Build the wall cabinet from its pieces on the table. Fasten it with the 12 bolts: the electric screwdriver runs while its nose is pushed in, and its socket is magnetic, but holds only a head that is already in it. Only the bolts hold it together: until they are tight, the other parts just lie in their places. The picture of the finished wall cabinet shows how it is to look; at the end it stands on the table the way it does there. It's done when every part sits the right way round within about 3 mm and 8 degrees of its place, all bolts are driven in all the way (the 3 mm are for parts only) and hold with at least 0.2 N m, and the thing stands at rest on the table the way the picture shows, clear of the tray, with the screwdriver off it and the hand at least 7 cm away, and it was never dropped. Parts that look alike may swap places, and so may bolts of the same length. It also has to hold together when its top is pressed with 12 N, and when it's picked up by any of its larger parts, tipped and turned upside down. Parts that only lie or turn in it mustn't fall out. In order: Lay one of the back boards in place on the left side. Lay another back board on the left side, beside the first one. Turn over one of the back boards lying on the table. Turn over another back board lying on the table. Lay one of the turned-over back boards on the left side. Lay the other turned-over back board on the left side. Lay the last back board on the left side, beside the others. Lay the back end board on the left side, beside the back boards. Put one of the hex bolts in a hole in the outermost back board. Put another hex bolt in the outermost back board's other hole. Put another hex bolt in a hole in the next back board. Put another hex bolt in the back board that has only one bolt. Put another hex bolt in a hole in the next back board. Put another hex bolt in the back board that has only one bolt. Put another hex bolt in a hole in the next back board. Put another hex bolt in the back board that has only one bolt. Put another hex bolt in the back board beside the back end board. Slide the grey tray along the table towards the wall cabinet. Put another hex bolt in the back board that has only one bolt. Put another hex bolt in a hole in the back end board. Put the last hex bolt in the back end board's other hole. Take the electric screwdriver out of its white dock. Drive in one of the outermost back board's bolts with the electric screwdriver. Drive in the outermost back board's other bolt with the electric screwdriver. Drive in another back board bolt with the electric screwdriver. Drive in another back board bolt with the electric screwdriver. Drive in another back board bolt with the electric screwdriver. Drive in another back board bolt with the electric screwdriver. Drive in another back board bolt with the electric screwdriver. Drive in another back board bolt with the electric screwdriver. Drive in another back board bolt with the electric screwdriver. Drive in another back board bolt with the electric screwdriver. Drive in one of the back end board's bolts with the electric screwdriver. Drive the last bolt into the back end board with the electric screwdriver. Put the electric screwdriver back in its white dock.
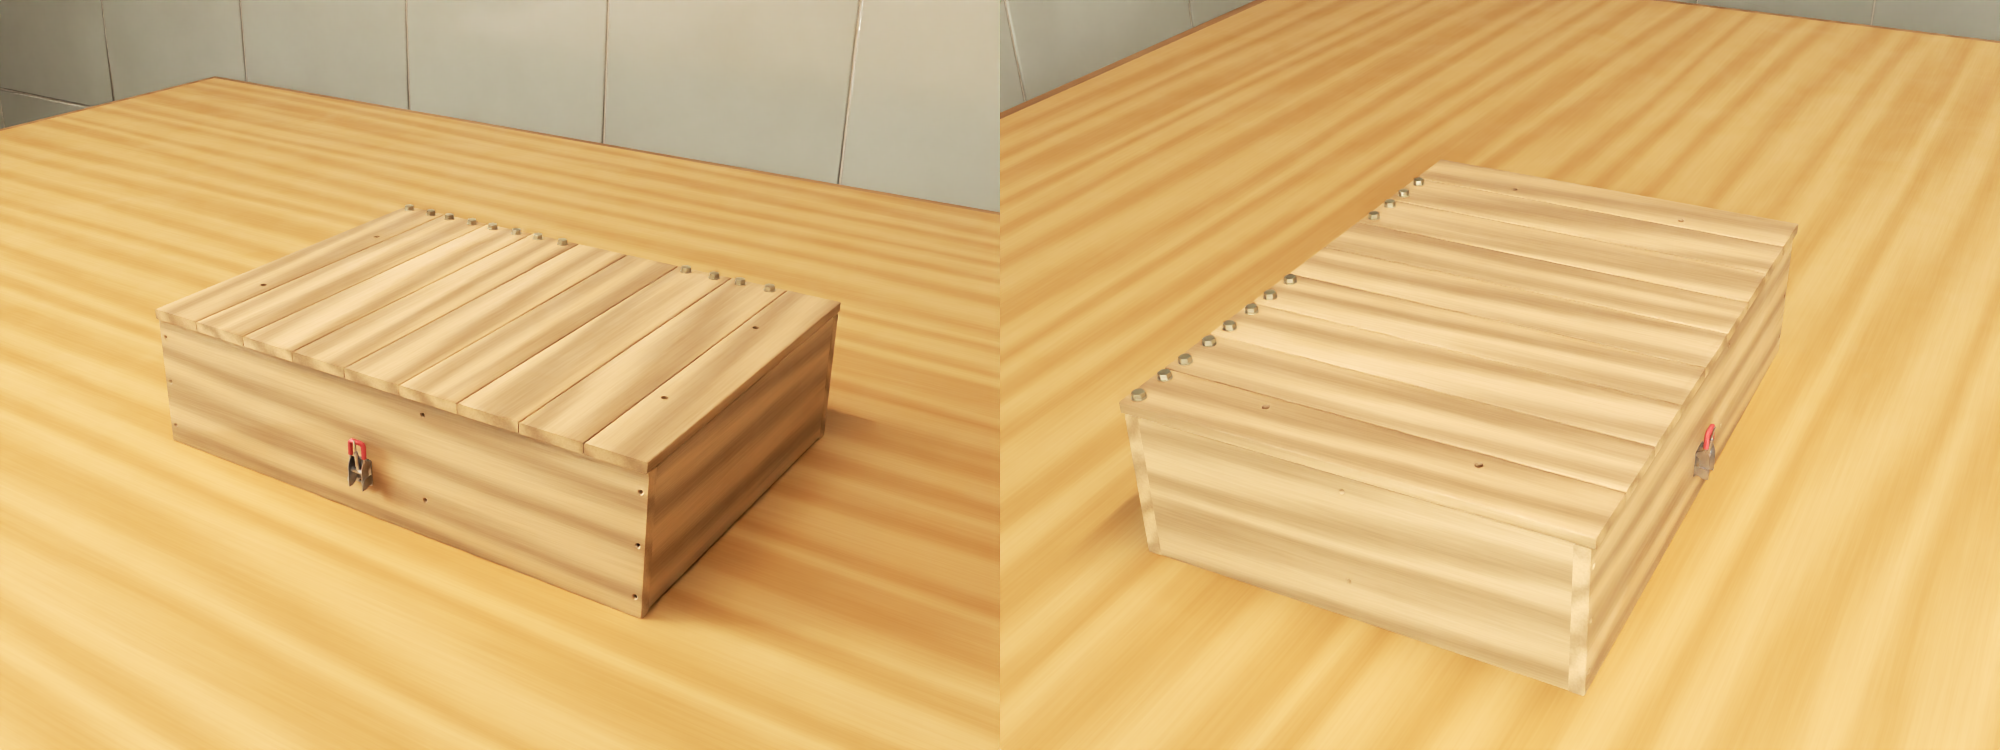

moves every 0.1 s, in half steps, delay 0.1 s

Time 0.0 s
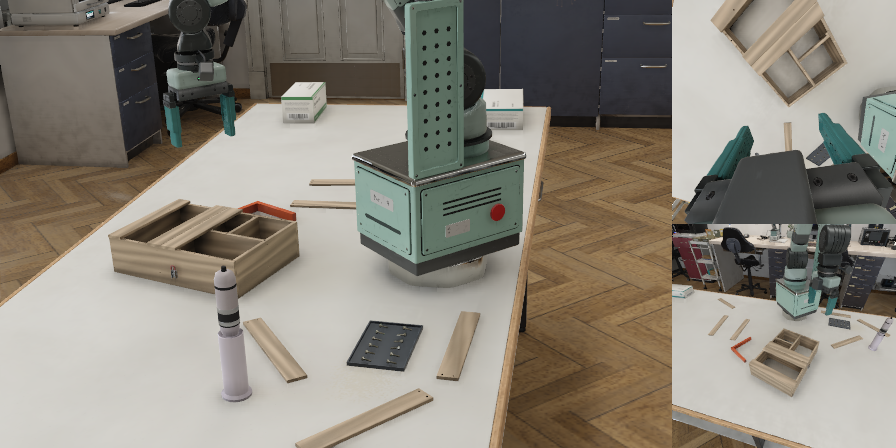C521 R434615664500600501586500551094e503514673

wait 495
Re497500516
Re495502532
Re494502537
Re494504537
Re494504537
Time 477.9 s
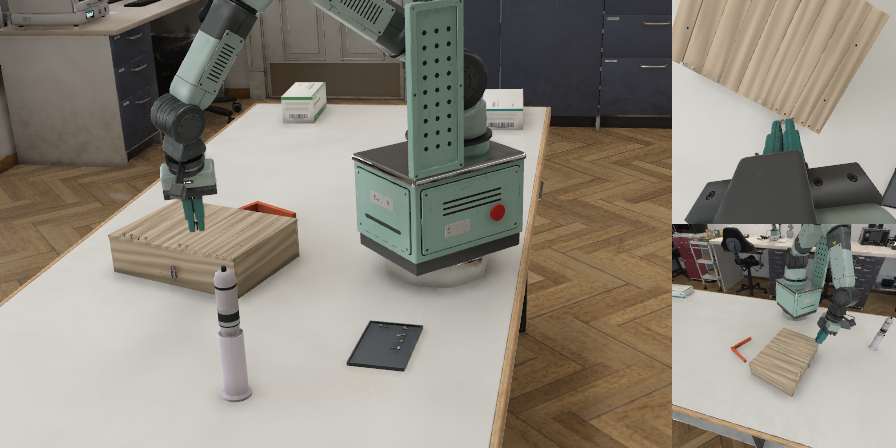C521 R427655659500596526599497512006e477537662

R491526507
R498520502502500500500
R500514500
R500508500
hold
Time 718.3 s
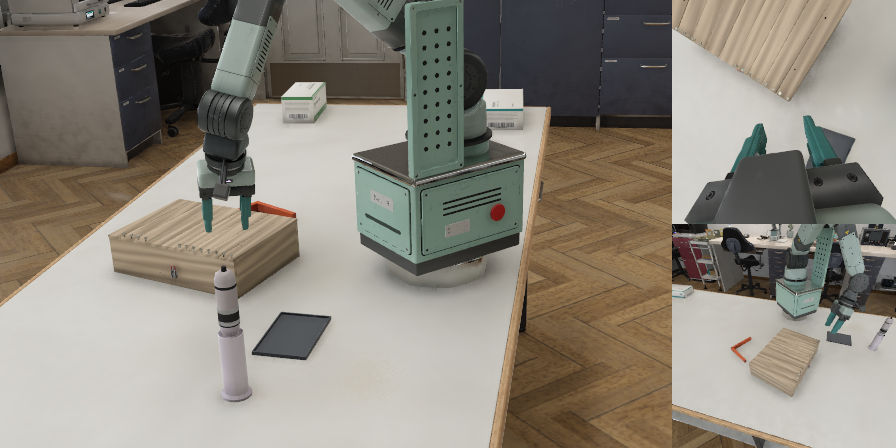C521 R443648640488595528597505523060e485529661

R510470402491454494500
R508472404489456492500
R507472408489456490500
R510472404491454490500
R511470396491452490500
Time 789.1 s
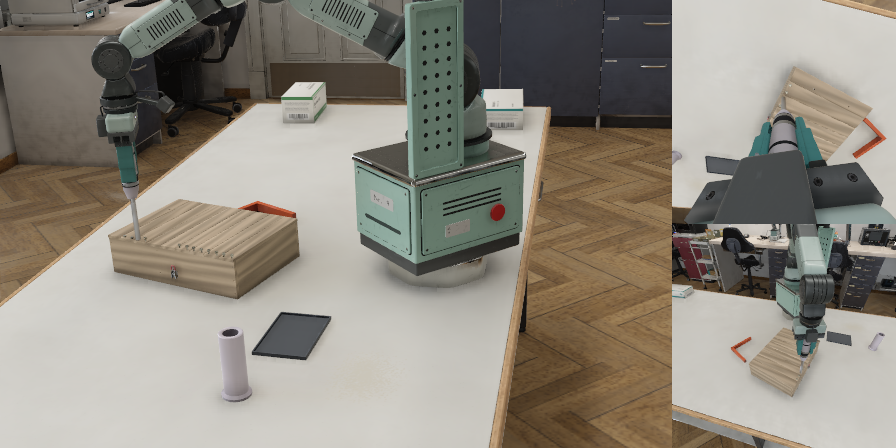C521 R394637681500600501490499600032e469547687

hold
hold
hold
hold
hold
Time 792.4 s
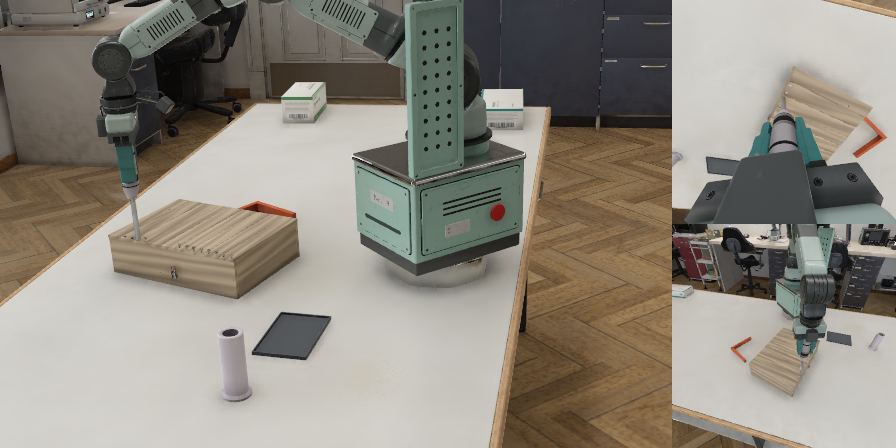C521 R394637681500600501491499600032e469547687

hold
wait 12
R502496500
R502468500
R509466495
R521476485
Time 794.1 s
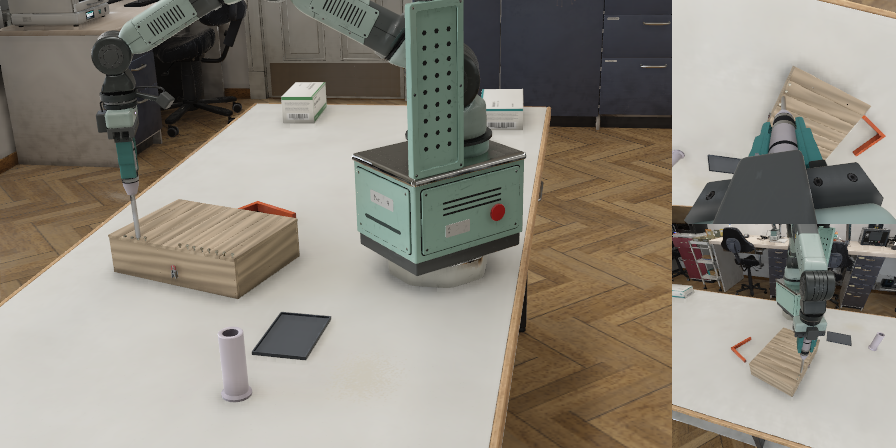C521 R394635681500600501491499600032e470546687

R523500484
R511508492
R504508499
hold
hold
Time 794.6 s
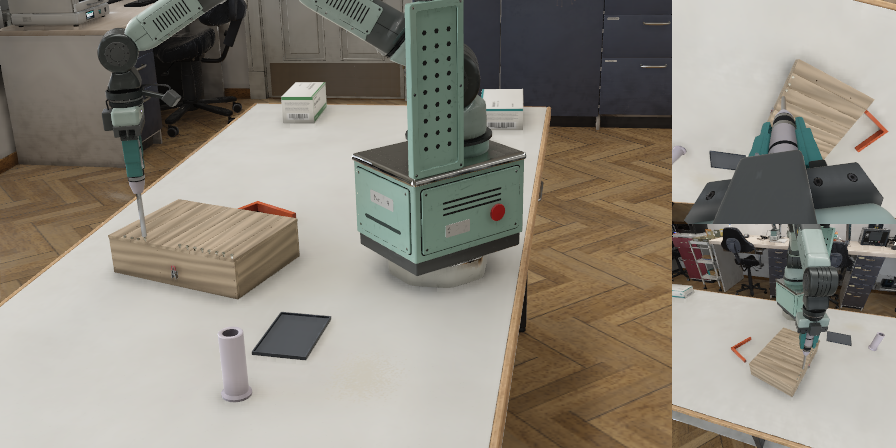C521 R398633679500600501491499600032e472542686

hold
hold
hold
hold
hold
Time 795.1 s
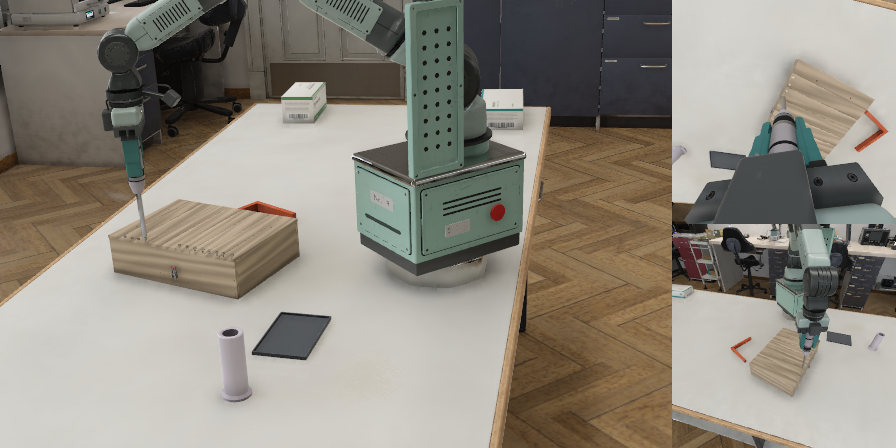C521 R398633679500600501491499600032e472542686

hold
hold
hold
hold
hold
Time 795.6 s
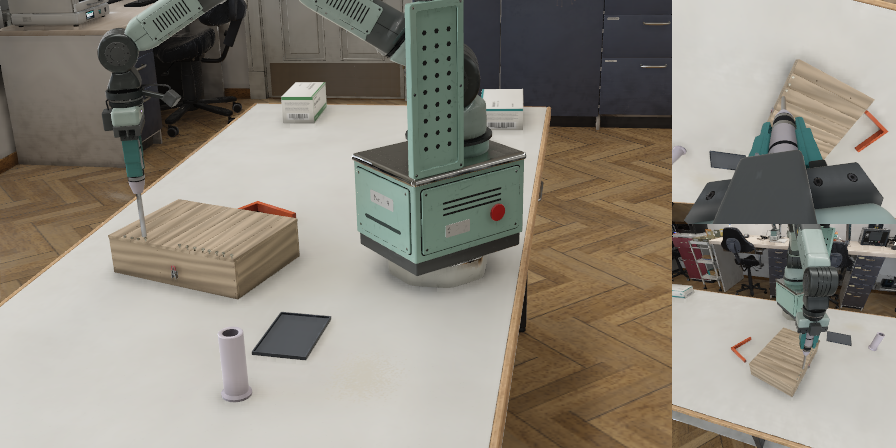C521 R397633679500600501491499600032e472542686

hold
hold
hold
hold
hold
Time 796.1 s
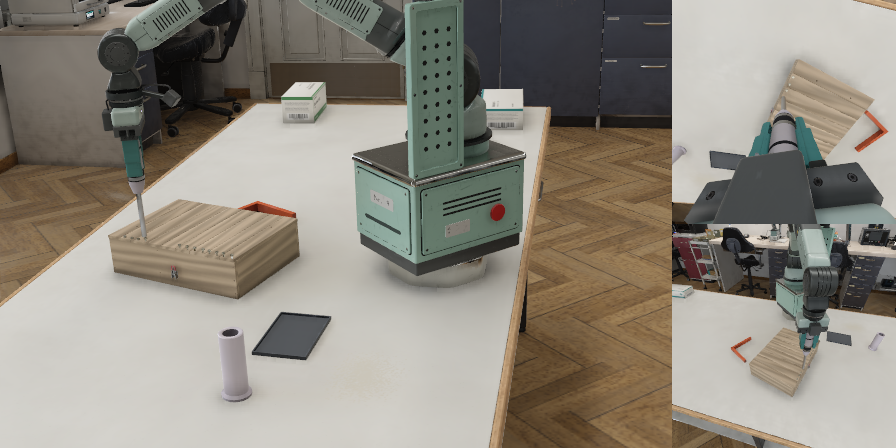C521 R397633679500600501491499600032e472542686

R500502500
R502506500
R502510500
R502514500
R500518500
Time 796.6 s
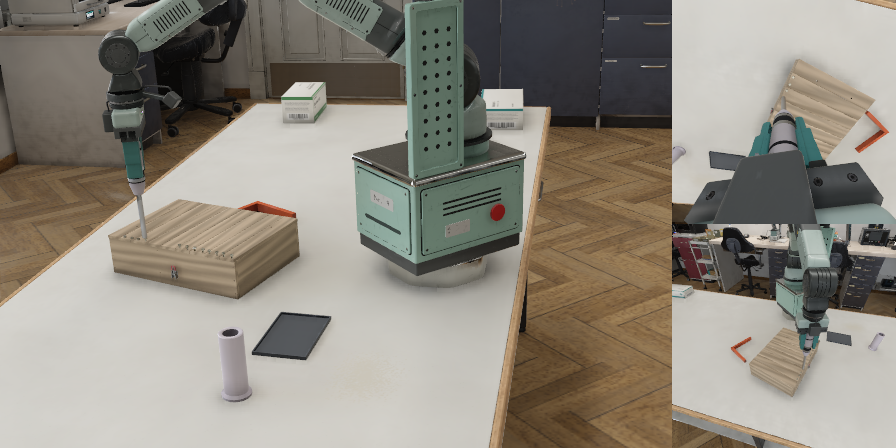C521 R398634679500600501491499600032e472542686

R500516500
hold
R502512498
hold
hold
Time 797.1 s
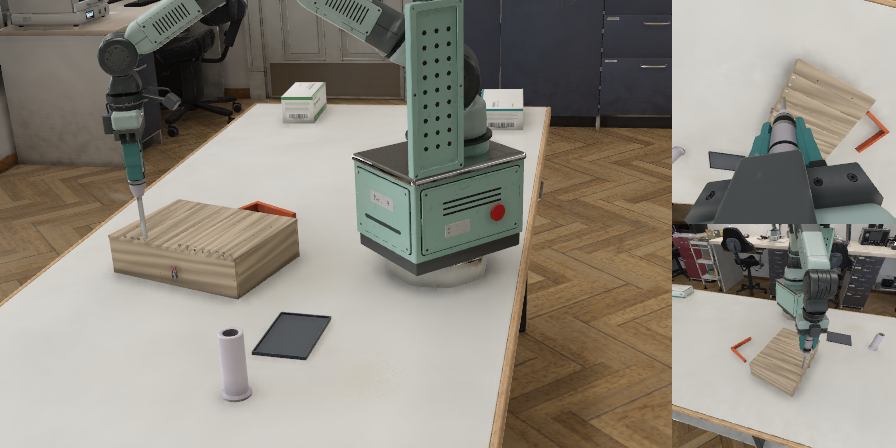C521 R397635679500600501491499600032e471543686

R502508500
R500508500
hold
hold
hold
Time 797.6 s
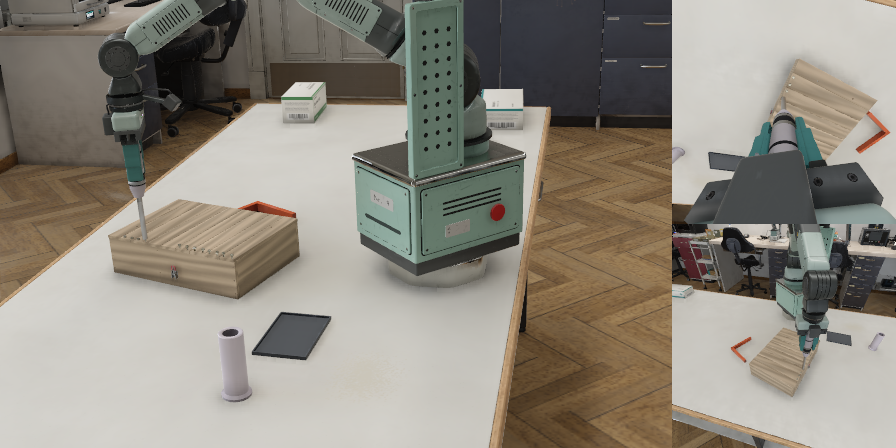C521 R398635679501600501491500600032e471543686

hold
hold
hold
hold
R502508500
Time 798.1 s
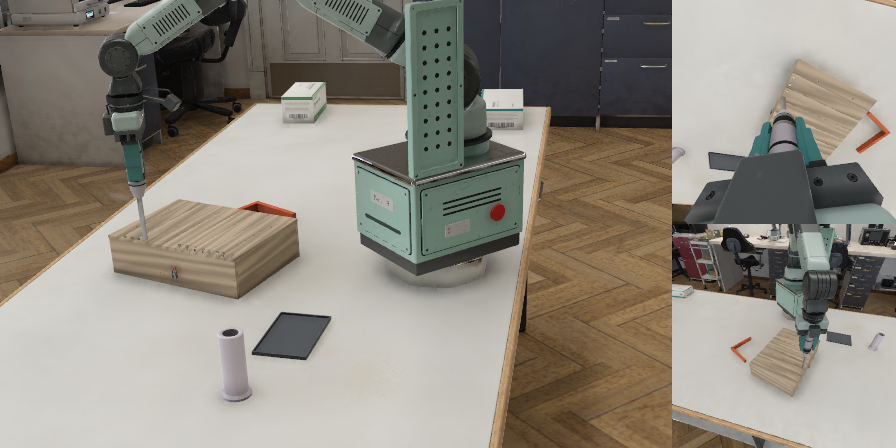C521 R398635679501600501491500600032e471543686

hold
R502510500
hold
R502510500
R502510500
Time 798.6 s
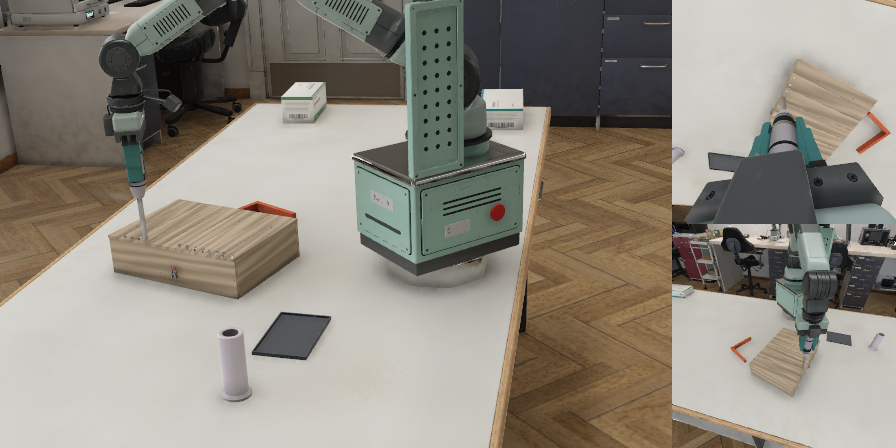C521 R398636679500600501491499600032e471543686

hold
R502510500
hold
R502512500
hold
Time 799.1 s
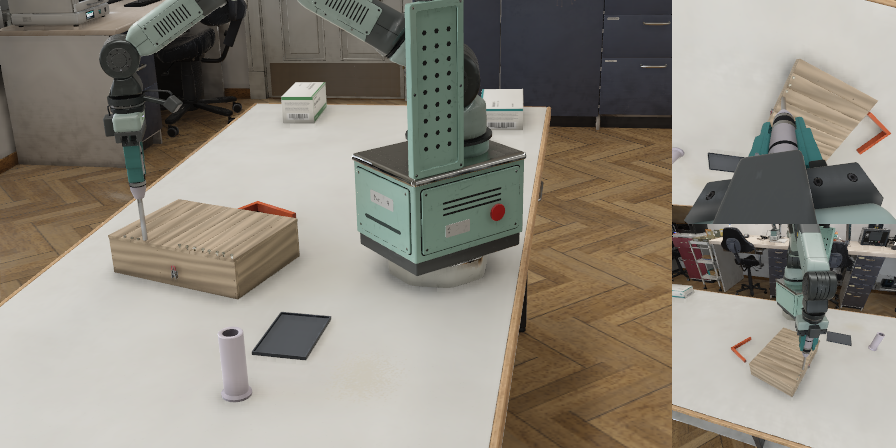C521 R398636679500600501491499600032e471543686

hold
hold
hold
hold
hold
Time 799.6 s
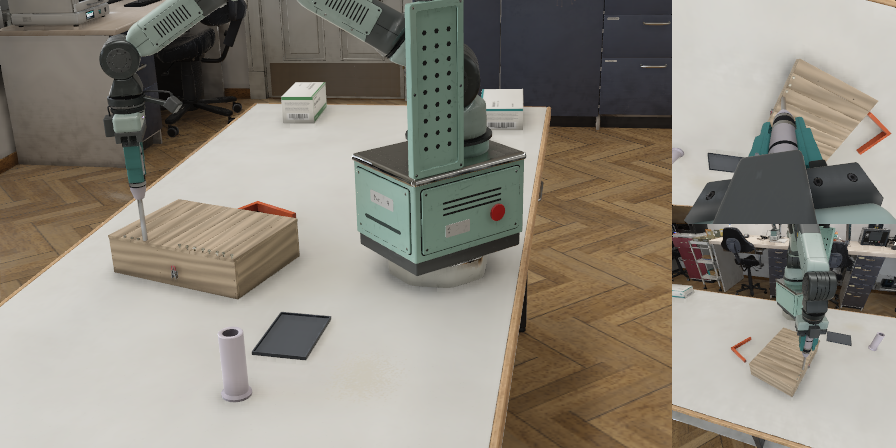C521 R398636679500600501491499600032e471543686

R502512500
hold
hold
hold
hold
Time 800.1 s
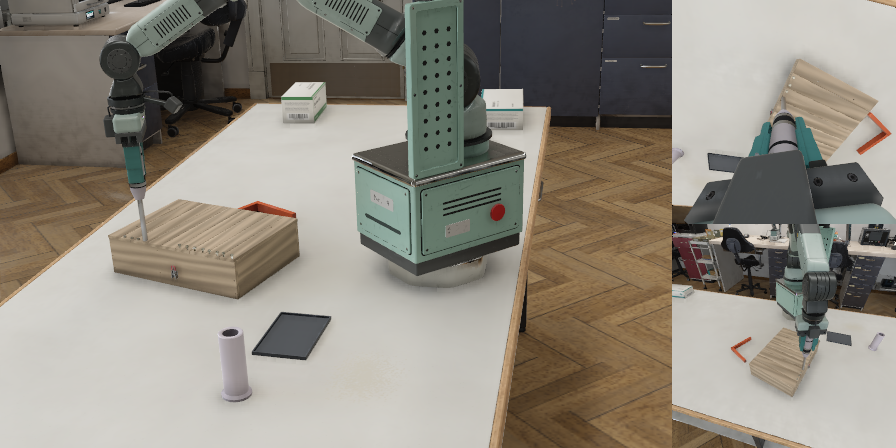C521 R398636679500600500491500600032e471543686

hold
hold
hold
hold
R502512500
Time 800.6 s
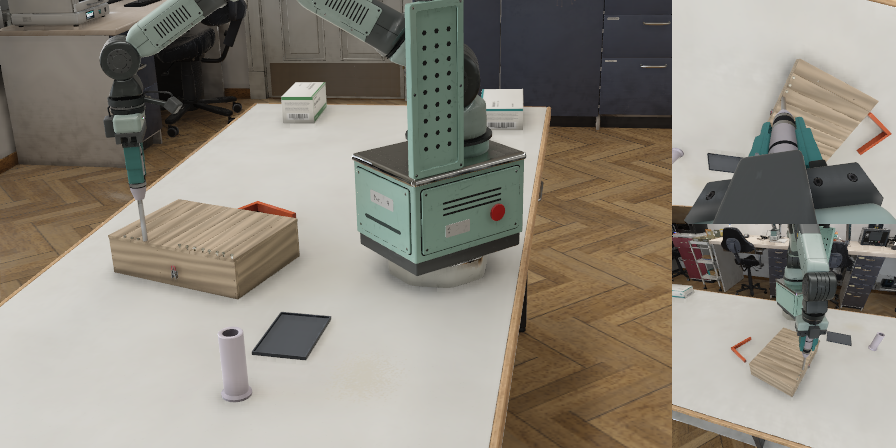C521 R398637679500600501491499600032e471543686

hold
hold
hold
R502510500
hold
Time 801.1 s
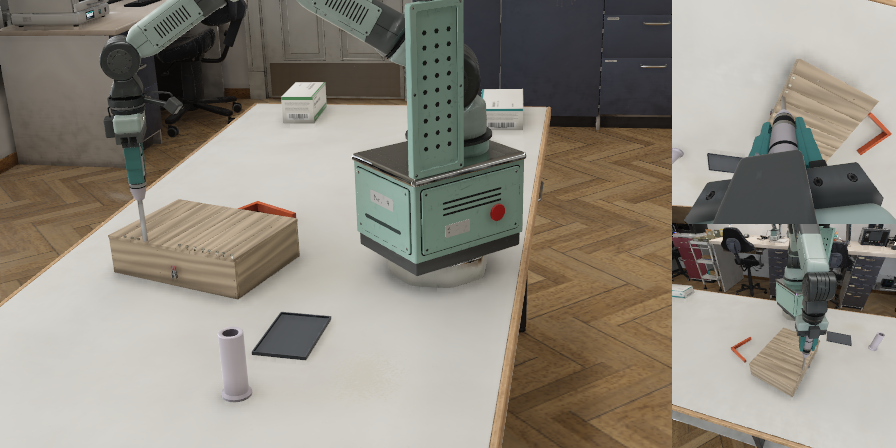C521 R398637679500600501490499600032e471543686

hold
hold
hold
hold
hold
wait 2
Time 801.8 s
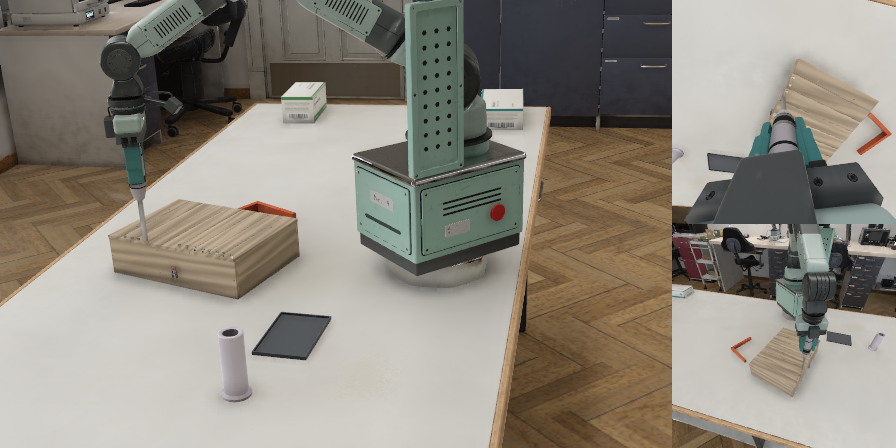C521 R398637679500600500491500600032e471543686

hold
hold
hold
hold
hold
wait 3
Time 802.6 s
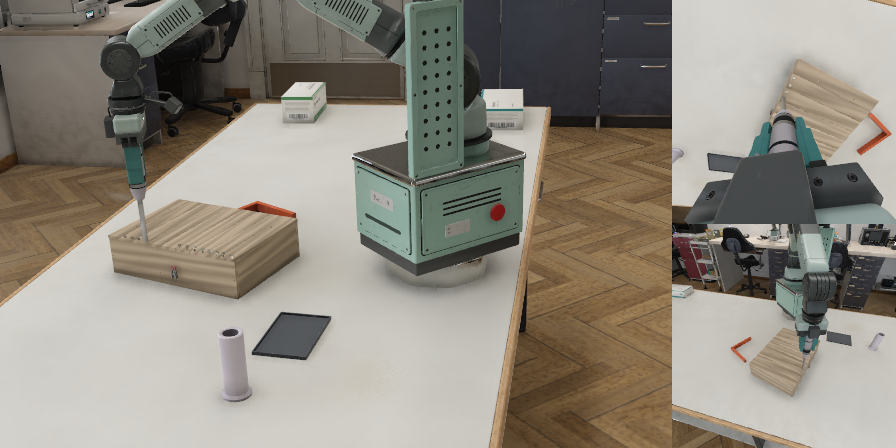C521 R398637679500600500491500600032e471543686

hold
hold
R502490502
R501466504
R513466496
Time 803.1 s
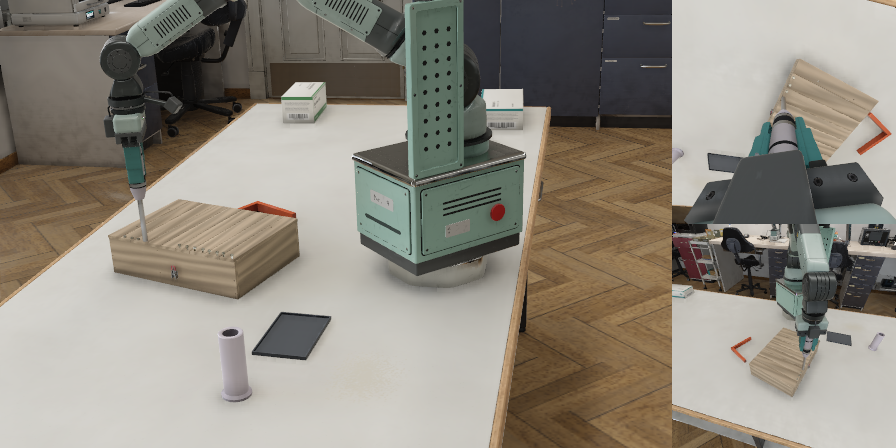C521 R398636679500600500491500600032e472543687

R529480483
R548496467
R563498462
R565496462
R561498463
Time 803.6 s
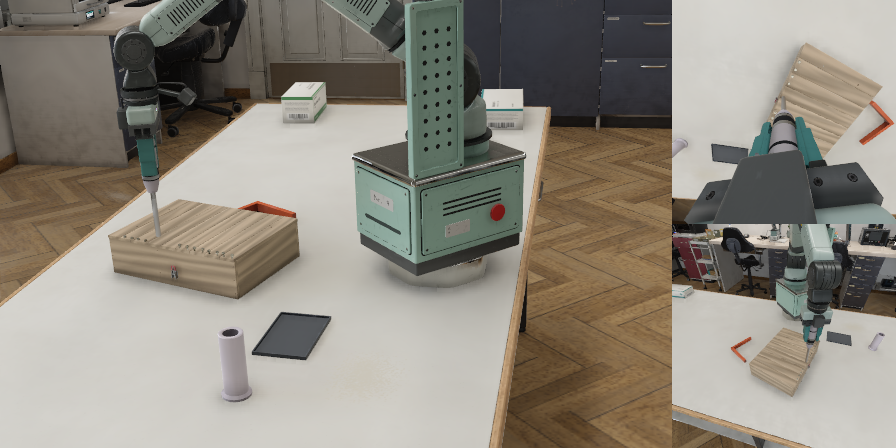C521 R405632674500600501491499600032e478534684

R543504475
R520508487
R507508497
hold
hold
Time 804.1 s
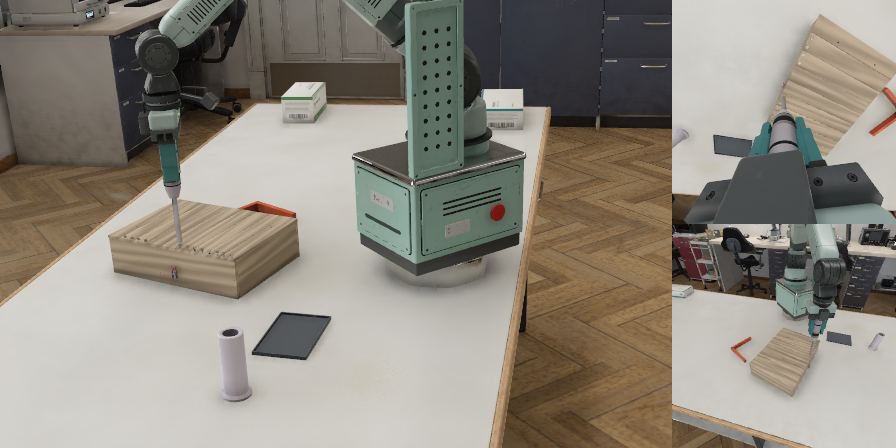C521 R417633668500600501491499600032e483529682

R498498500
hold
hold
hold
hold
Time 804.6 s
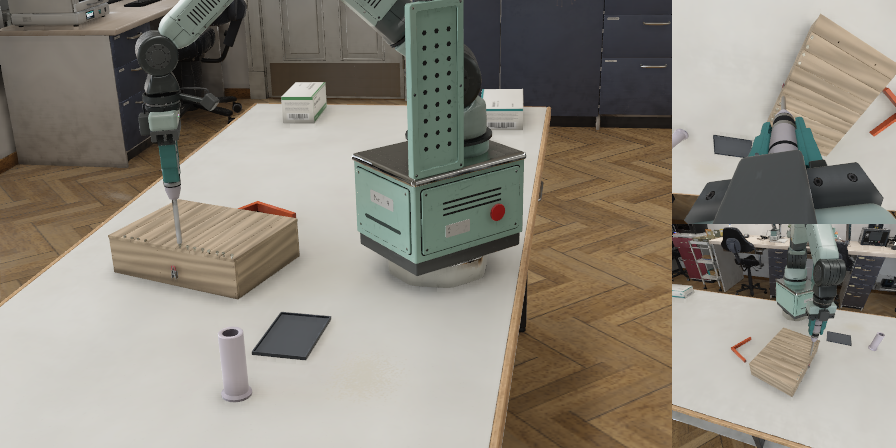C521 R416633668500600501491500600032e483529682

hold
hold
hold
hold
hold
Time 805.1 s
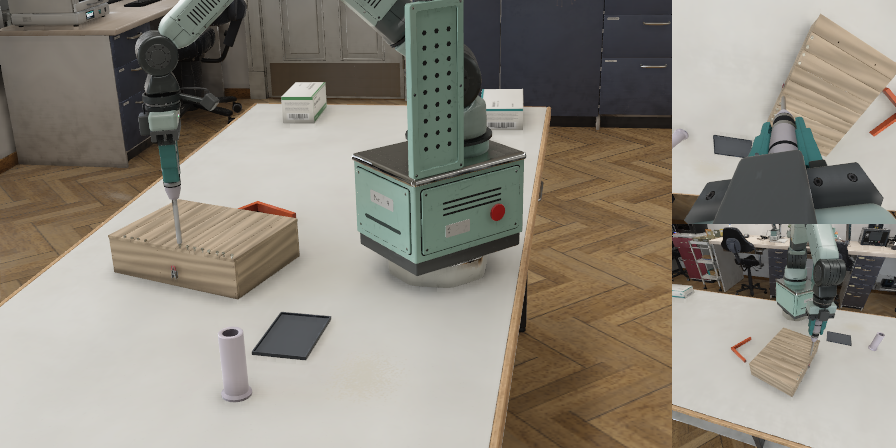C521 R416633668500600501491500600032e483529682

hold
hold
hold
hold
hold
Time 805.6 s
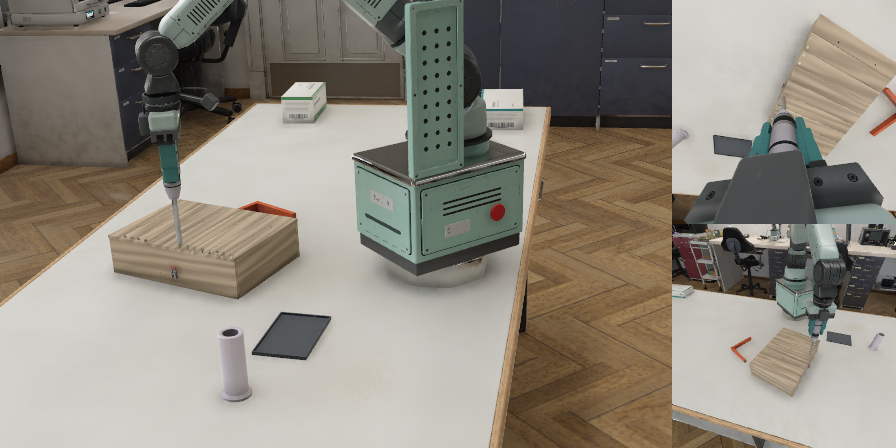C521 R416633668500600501491500600032e483529682

hold
hold
R500502500
R498506500
R498512500
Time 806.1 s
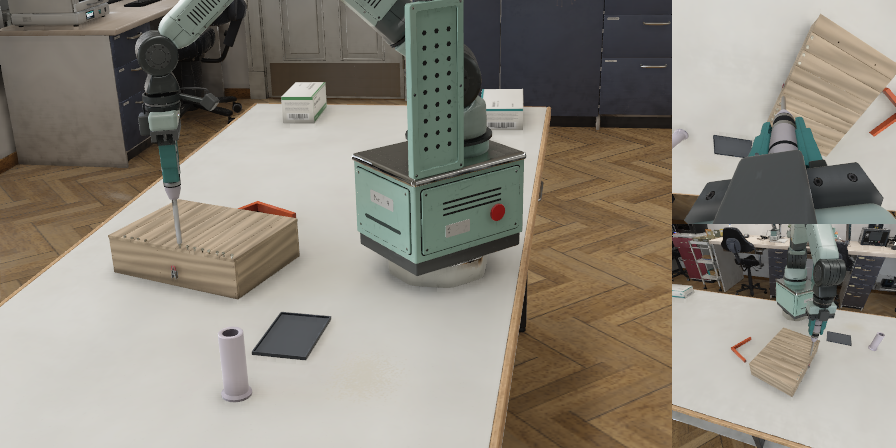C521 R416634668500600500491500600032e483529682

R498514500
R500516500
R500516500
hold
R500510502
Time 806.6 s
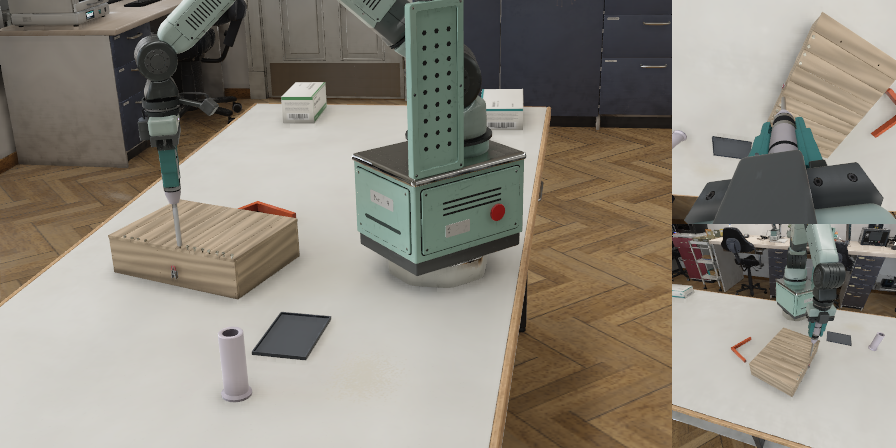C521 R416636668501600501491499600032e481530682

hold
hold
hold
hold
hold
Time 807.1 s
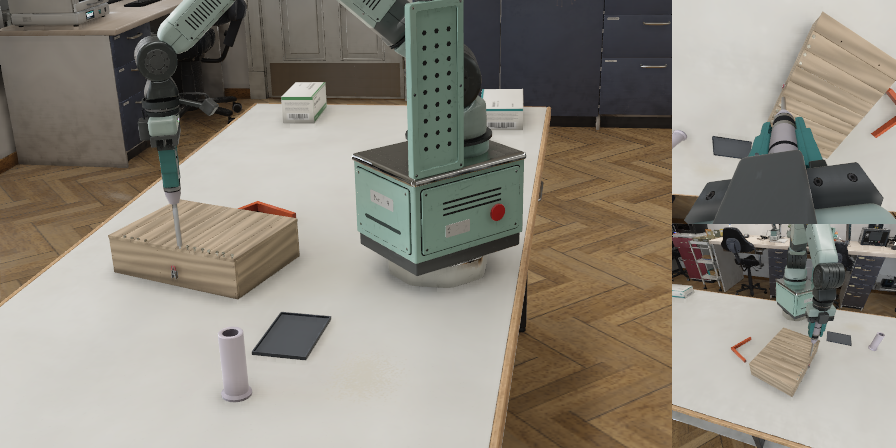C521 R416636668501600500491500600032e481531682

R500508500
hold
hold
hold
hold
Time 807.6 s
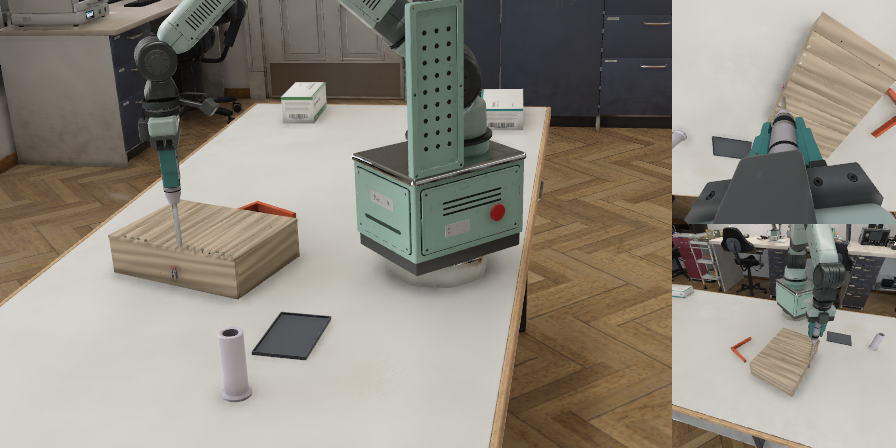C521 R416636668501600500491500600032e481531682

hold
hold
hold
hold
hold
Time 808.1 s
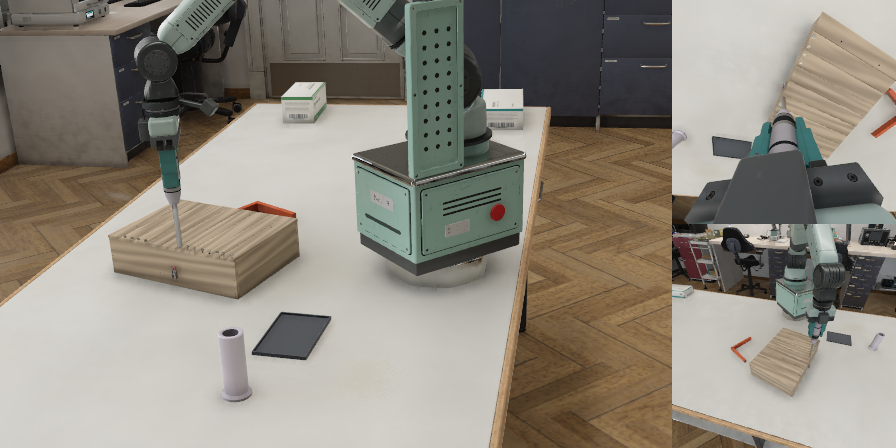C521 R416636668501600500491500600032e481531682

hold
hold
hold
hold
hold
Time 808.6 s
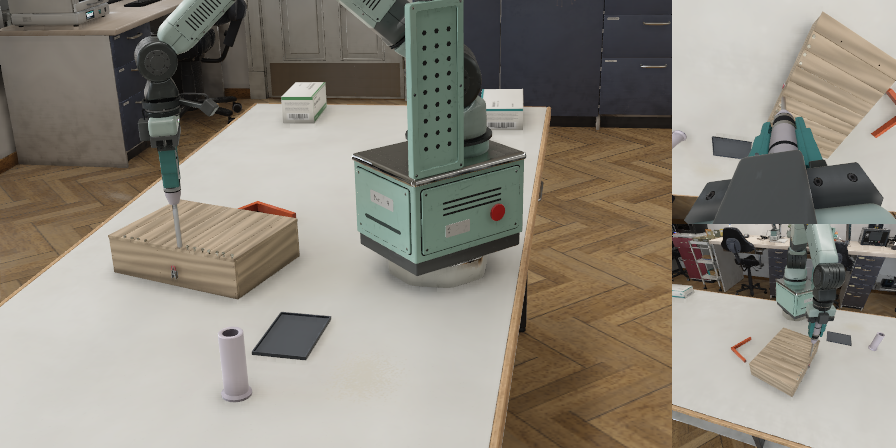C521 R416636668501600500491500600032e481531682

hold
hold
R502508500
hold
R502510500
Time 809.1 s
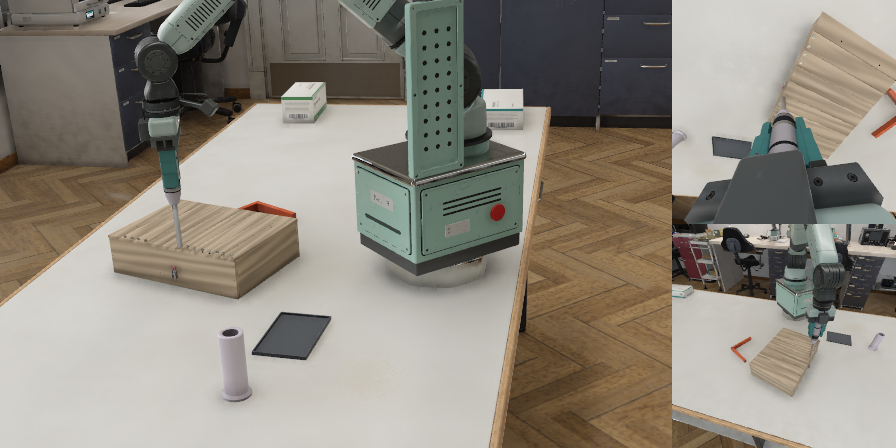C521 R416636668501600500491500600032e481530682

hold
hold
hold
hold
R502510500
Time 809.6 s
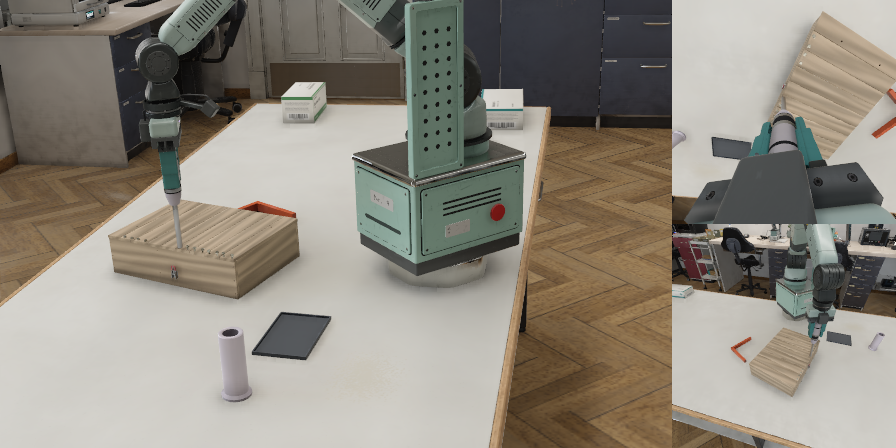C521 R416636668500600500491500600032e481530682

hold
hold
hold
R500510502
hold
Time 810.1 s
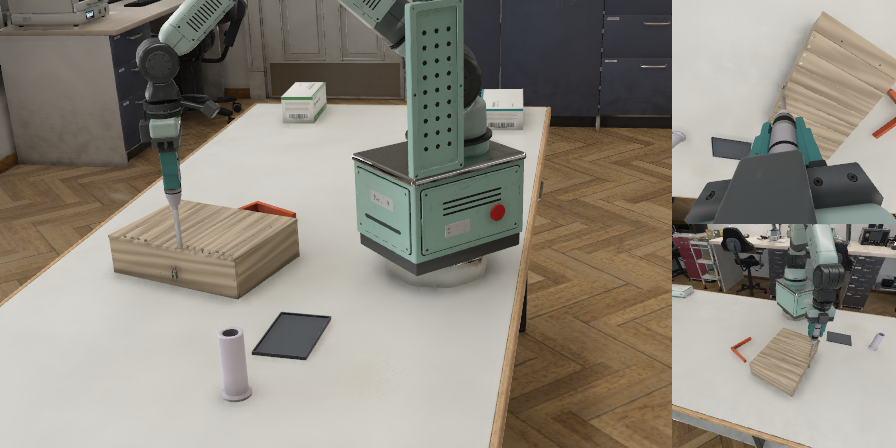C521 R416637668500600501491499600032e481530682

hold
R502510500
hold
hold
hold
